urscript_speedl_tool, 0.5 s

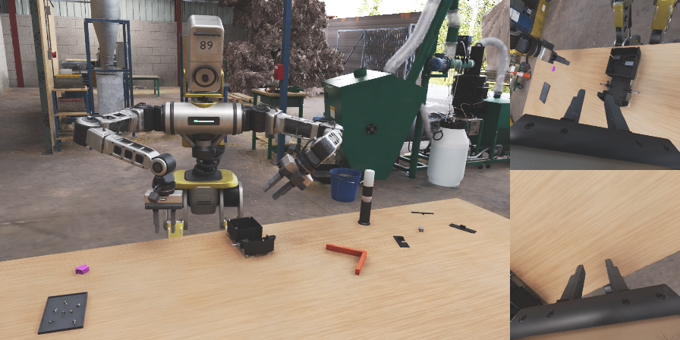R -265 559 1235, 0 100 0, -100 0 -8, 38. L 65 436 1262, -71 70 8, 68 65 32, 36. Base. Camera 643, 1 28 96, 100 -3 0

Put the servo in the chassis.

speedl(in_tool([0.080, 0.130, 0.000, -0.01, 0.00, 1.32]), a=5) # right
rq_move(167) # right
speedl(in_tool([-0.069, -0.027, 0.035, 0.34, 0.30, -1.16]), a=5) # left
rq_move(171) # left
set_base([0.000, 0.000, 0.000])
